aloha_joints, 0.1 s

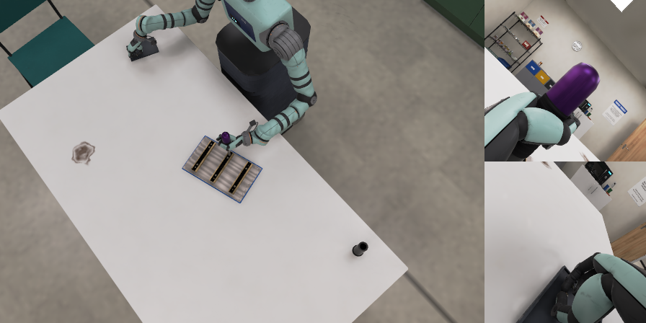R joints 13 15 20 105 40 -91 28, 476 -399 0, 0 0 -100, 97 -23 0, 0, tips 15 32 90, 16 47 91, 5 36 62. L joints 0 26 11 108 117 -30 21, 494 290 181, 47 -88 11, -88 -48 -7, 0, tips 30 -52 87, 16 -29 66, 5 -26 63. Torso joints 222. Base. Camera 829 980 1909, -19 -29 -94, -76 64 -5
[0.003, 0.454, 0.189, 1.889, 2.038, -0.525, 0.369, 0.00, 0.030, -0.052, 0.087, 0.016, -0.029, 0.066, 0.005, -0.026, 0.063, 0.229, 0.264, 0.350, 1.834, 0.698, -1.586, 0.491, 0.00, 0.015, 0.032, 0.090, 0.016, 0.047, 0.091, 0.005, 0.036, 0.062, 0.222, 0.000, 0.000, 0.000]

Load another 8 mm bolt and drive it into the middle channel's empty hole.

[0.008, 0.426, 0.197, 1.874, 2.066, -0.544, 0.347, 0.00, 0.028, -0.063, 0.080, 0.016, -0.037, 0.042, 0.005, -0.040, 0.047, 0.230, 0.264, 0.349, 1.830, 0.695, -1.584, 0.490, 0.00, 0.015, 0.035, 0.090, 0.016, 0.043, 0.091, 0.005, 0.037, 0.062, 0.221, 0.000, 0.000, 0.000]
